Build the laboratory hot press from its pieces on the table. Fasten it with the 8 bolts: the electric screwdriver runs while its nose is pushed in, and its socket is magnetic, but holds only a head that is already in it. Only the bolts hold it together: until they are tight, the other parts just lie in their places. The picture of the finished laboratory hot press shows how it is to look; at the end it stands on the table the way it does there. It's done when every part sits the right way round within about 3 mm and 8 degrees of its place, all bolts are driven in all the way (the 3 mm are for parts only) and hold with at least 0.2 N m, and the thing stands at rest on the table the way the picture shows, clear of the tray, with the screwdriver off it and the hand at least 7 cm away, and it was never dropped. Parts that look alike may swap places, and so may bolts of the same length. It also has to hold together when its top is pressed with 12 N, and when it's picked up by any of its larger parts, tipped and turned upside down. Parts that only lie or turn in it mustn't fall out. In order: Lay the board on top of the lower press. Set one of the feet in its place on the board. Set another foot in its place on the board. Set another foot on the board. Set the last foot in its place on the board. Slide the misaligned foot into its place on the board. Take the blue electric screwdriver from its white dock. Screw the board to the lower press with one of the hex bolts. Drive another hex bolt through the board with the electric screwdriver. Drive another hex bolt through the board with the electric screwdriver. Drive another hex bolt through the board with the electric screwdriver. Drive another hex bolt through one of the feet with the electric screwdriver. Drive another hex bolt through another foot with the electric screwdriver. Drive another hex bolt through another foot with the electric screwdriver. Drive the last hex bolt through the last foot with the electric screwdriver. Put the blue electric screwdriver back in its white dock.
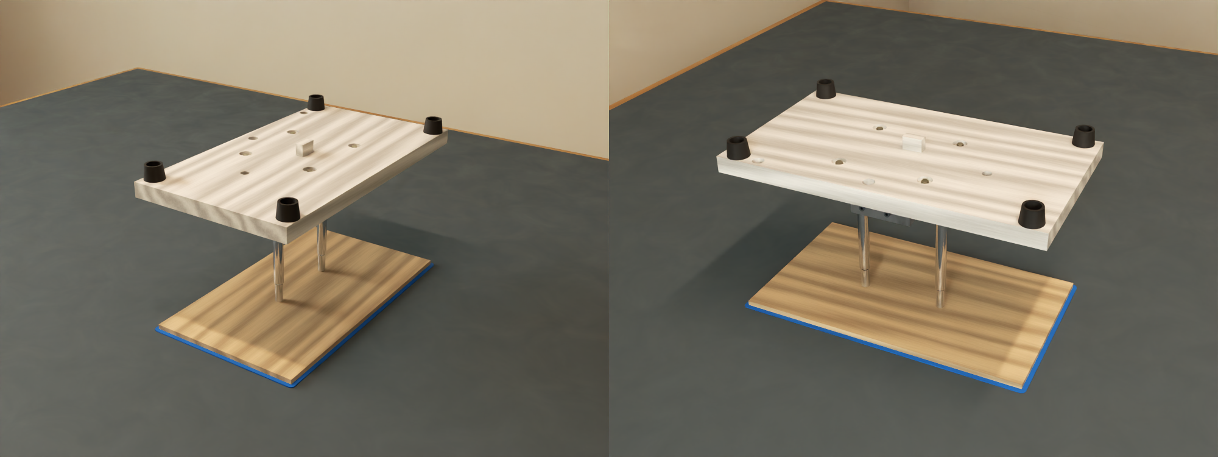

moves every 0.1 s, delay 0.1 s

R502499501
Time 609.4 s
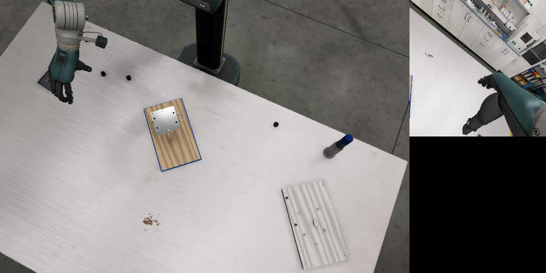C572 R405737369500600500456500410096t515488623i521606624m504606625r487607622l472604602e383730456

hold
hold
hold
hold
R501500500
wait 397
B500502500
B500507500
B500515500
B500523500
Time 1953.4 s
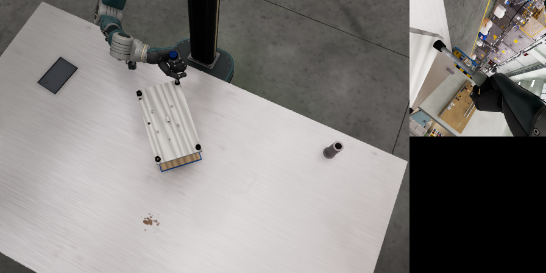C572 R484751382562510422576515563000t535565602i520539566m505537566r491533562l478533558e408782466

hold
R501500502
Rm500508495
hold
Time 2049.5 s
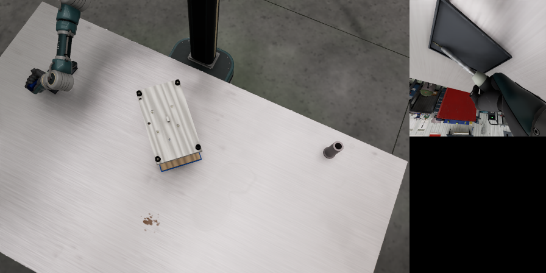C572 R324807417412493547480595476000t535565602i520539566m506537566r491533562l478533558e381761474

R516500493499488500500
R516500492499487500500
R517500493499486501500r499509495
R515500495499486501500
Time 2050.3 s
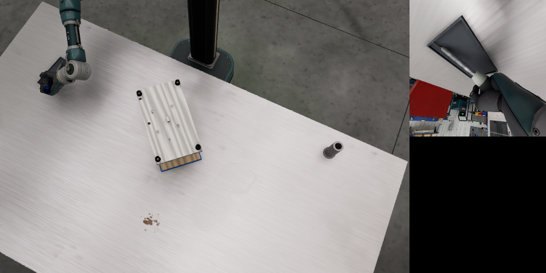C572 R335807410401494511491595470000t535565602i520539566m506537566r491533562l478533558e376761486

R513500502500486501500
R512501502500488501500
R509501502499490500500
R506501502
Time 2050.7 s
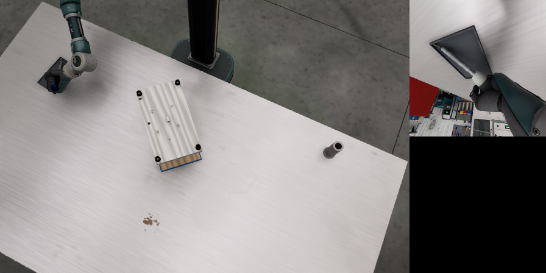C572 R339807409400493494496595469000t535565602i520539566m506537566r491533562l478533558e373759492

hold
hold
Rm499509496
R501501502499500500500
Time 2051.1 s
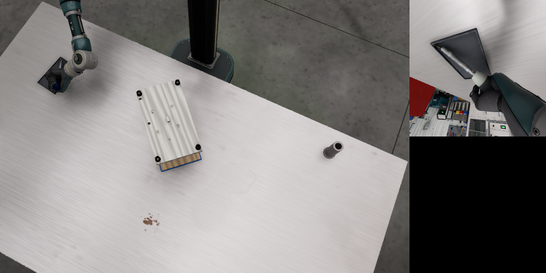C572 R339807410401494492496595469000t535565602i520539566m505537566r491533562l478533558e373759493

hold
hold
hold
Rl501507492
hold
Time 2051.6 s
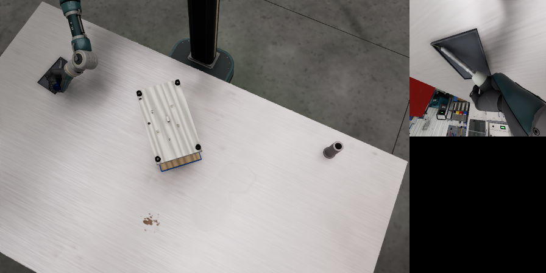C572 R340807410401494492497595469000t535565602i520539566m505537566r491534562l478533558e373759493

hold
Rm500508495
hold
hold
Rl501506491
hold
Rm500508495
Rr499508494
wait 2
Rl500506491
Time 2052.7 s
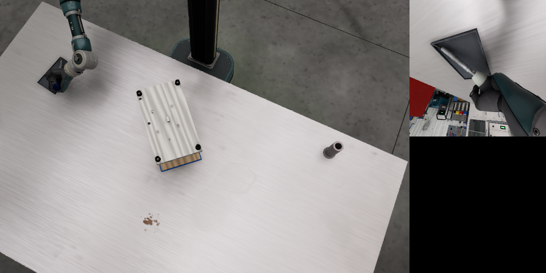C572 R340807410401494492497595469000t535565602i520539566m505537566r491533562l478533558e373759493

hold
hold
hold
hold
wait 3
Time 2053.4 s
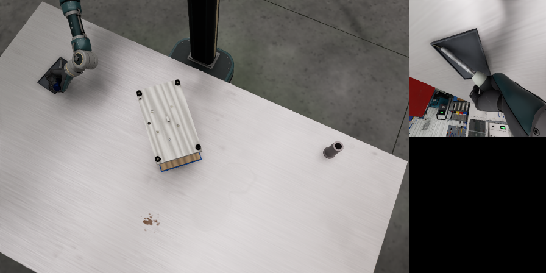C572 R340807410401494492497595469000t535565602i520539566m505537566r491533562l478533558e373759493

hold
hold
hold
hold
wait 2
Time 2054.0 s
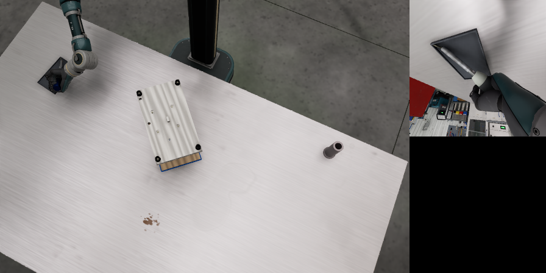C572 R340807410401494492497595469000t535565602i520539566m505537566r491533562l478533558e373759493

hold
Rr499509495l501506491
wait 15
Rr499509494
hold
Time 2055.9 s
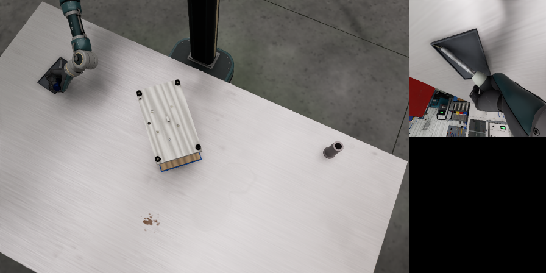C572 R340807410401494492497595469000t535565602i520539566m505537566r491533562l478533558e373759493

hold
hold
hold
hold
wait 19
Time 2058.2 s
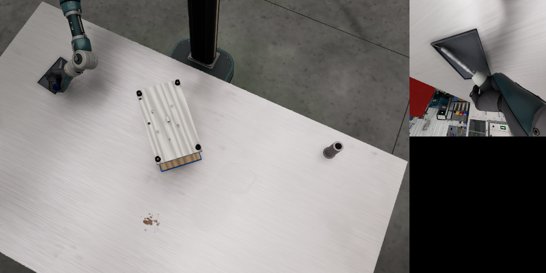C572 R340807410401494492497595469000t535565602i520539566m505537566r491533562l478533558e373759493

hold
hold
hold
hold
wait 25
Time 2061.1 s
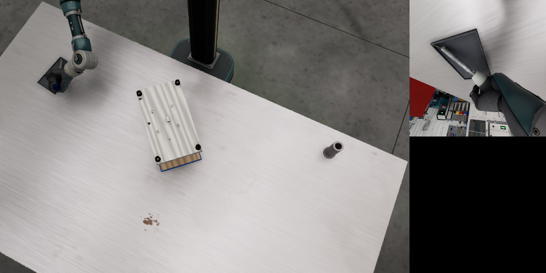C572 R340807410401494492497595469000t535565602i520539566m505537566r491533562l478533558e373759493

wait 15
Rl501507492
hold
hold
hold
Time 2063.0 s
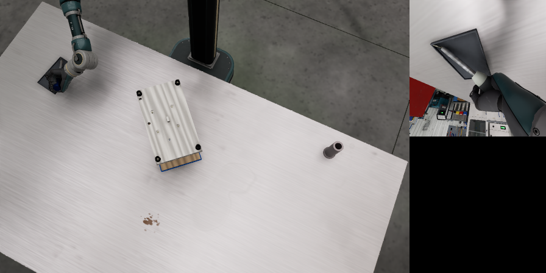C572 R340807410401494492497595469000t535565602i520539566m505537566r491534562l478533558e373759493

hold
hold
Ri501506492
Rl500506491
hold
hold
hold
Ri500506492
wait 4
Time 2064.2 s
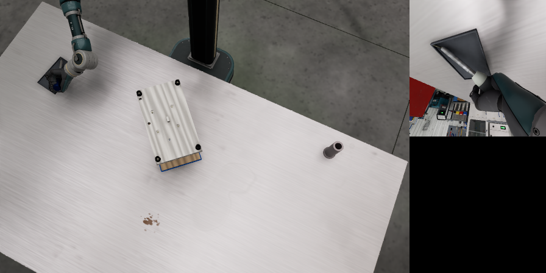C572 R340807410401494492497595469000t535565602i520539566m505537566r491533562l478533558e373759493

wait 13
Rr498509495
Ri500506492
hold
hold
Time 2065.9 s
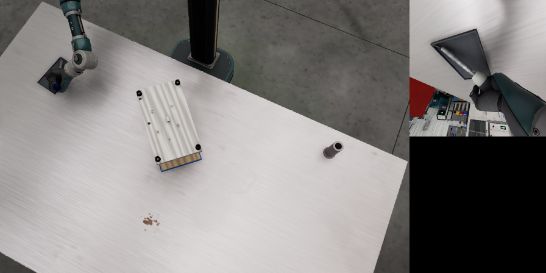C572 R340807410401494492497595469000t535565602i520539566m505537566r490533562l478533558e373759493

hold
hold
Rr499509494
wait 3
R501500501499499500500r499509494
R502503499502496496500
R503506498505492491500
R504507497507490488500
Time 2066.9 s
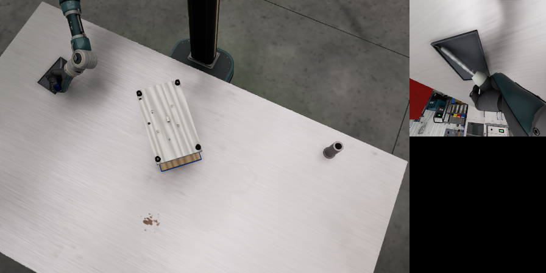C572 R340809409401501486504596474000t535565602i520539566m505537566r490533562l478533558e372758493

R505508497507489487500
R505508498506489487500r499509494l501506491
R505506499505490487500
R505506500504490486500
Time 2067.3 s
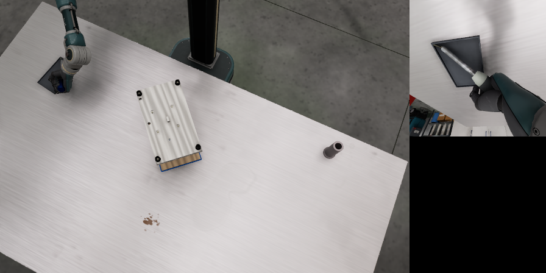C572 R343813407406521474525596485000t535565602i520539566m506537566r491533562l478533558e370755496

R505505500504489486500
R505505500504489486500
R505505500505489486500
R505505500505489486500
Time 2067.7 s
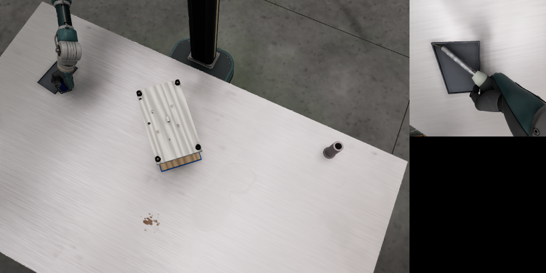C572 R346817406416541464546589496000t535565602i520539566m506537566r491533562l478533558e368751498

R506504500504489486500
R505502501503490486500
R504500502502491486500
R503500502502491485500
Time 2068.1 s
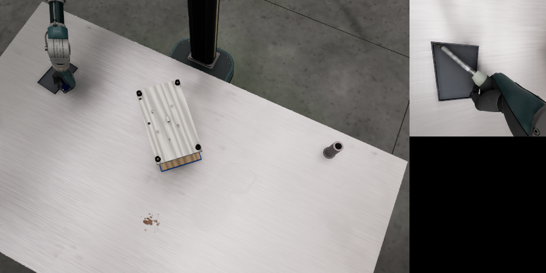C572 R349819405431558457562578507000t535565602i520539566m506537566r491533562l478533558e367749499

R503500502502492485500
R503501502503492486500r499509495
R503501502503491486500
R503502501505491487500
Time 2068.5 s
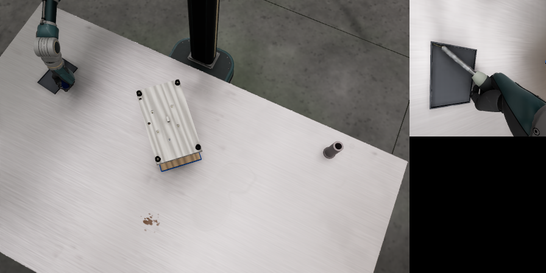C572 R352820405450573453576563516000t535565602i520539566m506537566r491534562l478533558e367748498

R503504501506492488500
R504504501507492488500e503501481
R505502501506491487500
R505500502505491486500
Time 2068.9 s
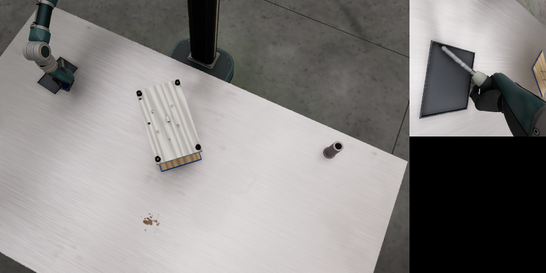C572 R354822405468584456584547529000t535565602i520539566m506537566r491534562l478533558e368749492

R505499503504492486500
R505500503504492487500
R505501503505492488500l500507492
R504500502503494492500
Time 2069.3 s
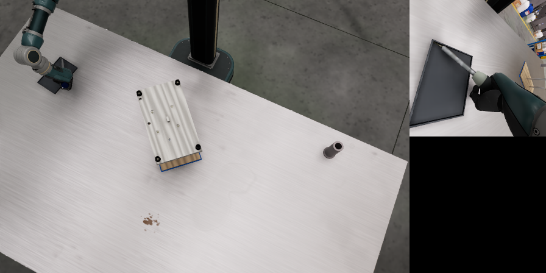C572 R357823406489591459588528539000t535565602i520539566m506537566r491534562l478533557e371751485

hold
Ri500505491
hold
Rm499508495
hold
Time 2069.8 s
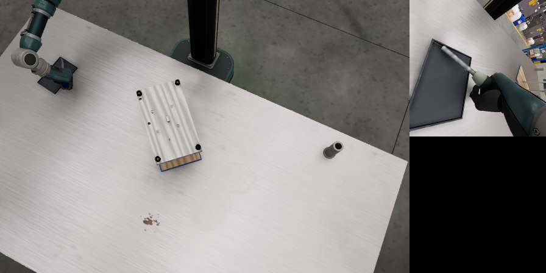C572 R358823406492591460588525541000t535565602i520539566m505537566r491534562l478533558e371751483

hold
R499499501500499500500
Rr499508494
hold
R500498502
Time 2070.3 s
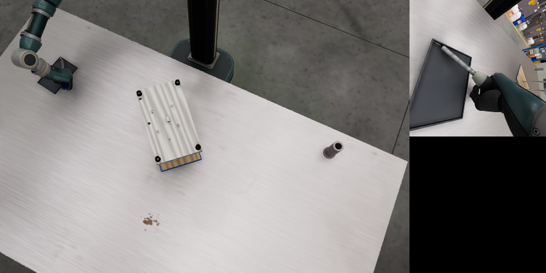C572 R358823406493591460588525541000t535565602i520539566m505537566r491533562l478533558e371751483

hold
hold
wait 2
R499498502
R499497502l500507493
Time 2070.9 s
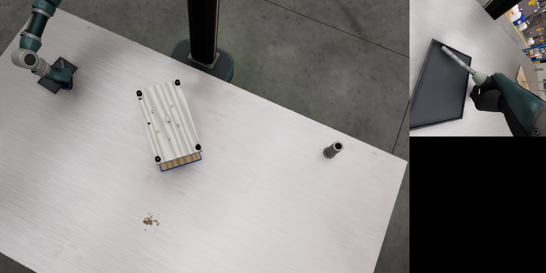C572 R358823406493591460588525541000t535565602i520539566m505537566r491533562l478533558e371751483

R499496502
R499496502
R499496503m500508495
hold
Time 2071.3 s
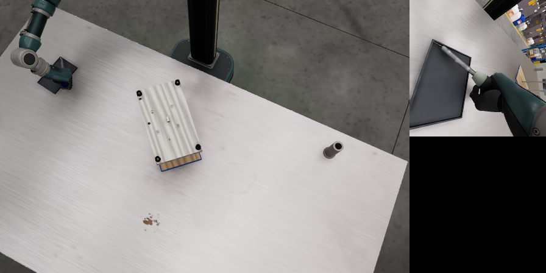C572 R358822406493591460588525541000t535565602i520539566m505537566r491534562l478533558e371751484

R499496503
R499496503
R499496503
R500496503l500506492
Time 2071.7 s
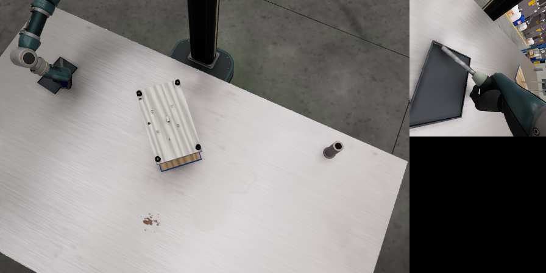C572 R357821406493591460588525541000t535565602i520539566m505537566r491534562l478533558e371750484

R500495502
R500495501
R501494499
R502492498
